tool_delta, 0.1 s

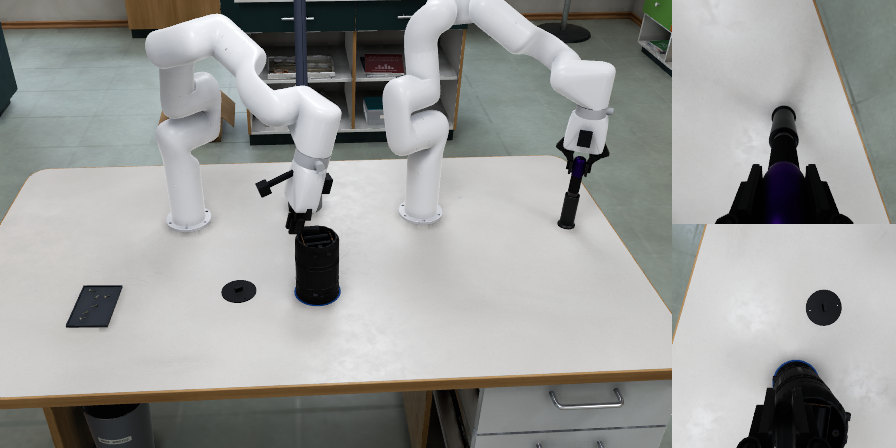R -86 876 1319, -24 97 -6, -35 -3 93, 13. L 652 928 1674, 0 100 0, 93 0 -36, 35. Camera 1119, 0 56 83, 100 0 0

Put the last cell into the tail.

R476526486499504511487 L500500500500500500465
